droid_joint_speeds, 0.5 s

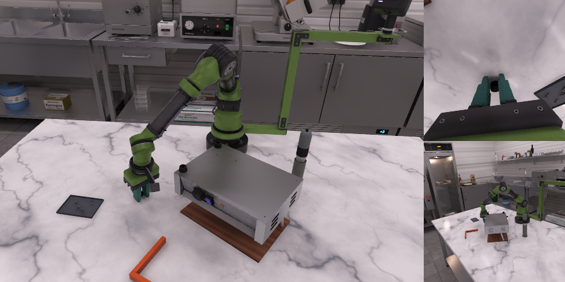R joints 4 43 -38 104 6 51 70, 326 -265 16, -14 -16 -98, 74 -67 0, 22. Camera 1017 -8 666, -85 -4 -53, -6 100 2

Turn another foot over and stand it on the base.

[-0.01, -0.11, 0.01, -0.27, -0.23, 0.55, -0.18, 0.82]
